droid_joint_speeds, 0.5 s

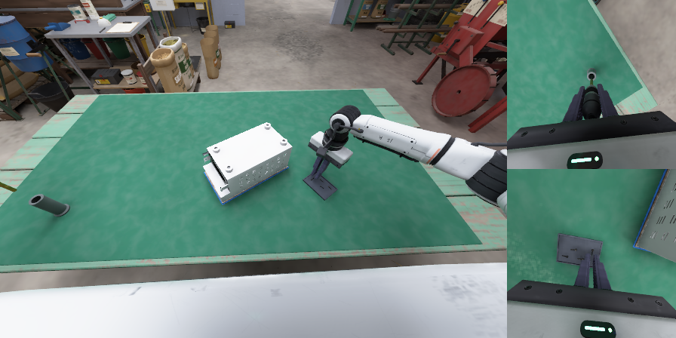R joints 64 44 -80 82 -107 80 -87, 505 -272 36, -1 0 -100, 81 58 -1, 9. L joints 80 72 -58 48 -108 104 -147, 416 679 256, 0 0 -100, -86 51 0, 30. Torso joints 390. Base. Camera 143 -4 589, 58 -3 -81, -5 -100 0

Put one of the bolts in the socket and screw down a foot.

[-0.03, -0.01, -0.01, -0.02, -0.03, -0.05, 0.02, 0.93, 0.00, 0.00, 0.00, 0.00, 0.00, 0.00, 0.00, 1.00, 0.000, 0.000, 0.000, 0.000]
